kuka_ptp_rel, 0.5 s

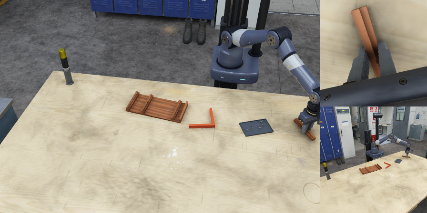R joints -40 68 42 0 70 9, 547 404 20, 0 0 -100, 51 -86 0, 17. Torso joints 430. Base. Camera 1846 -49 1256, -73 -16 -67, -20 98 -2

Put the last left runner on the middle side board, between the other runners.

PTP_REL {A1 5.41, A2 -10.11, A3 15.89, A4 0.00, A5 -5.79, A6 16.99}
GRIP(0.5)
